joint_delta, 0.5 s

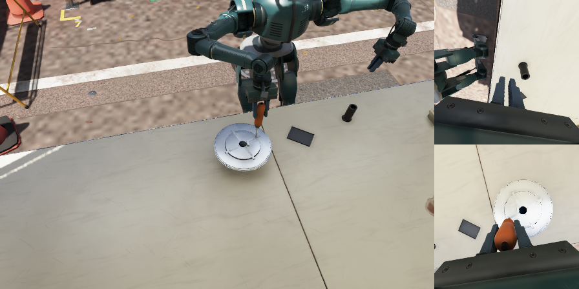R joints 104 49 -92 91 -91 88 -137, 546 -264 1028, 26 -1 -96, -1 -100 1, 32. L joints 108 82 -97 114 -71 90 123, 370 335 994, 0 -26 -97, 100 -1 0, 9. Torso joints 354. Base. Camera 1240 -597 1914, -55 13 -83, 22 97 0

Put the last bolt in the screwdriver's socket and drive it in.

R494500498499497494500468 L500499500499500500500501
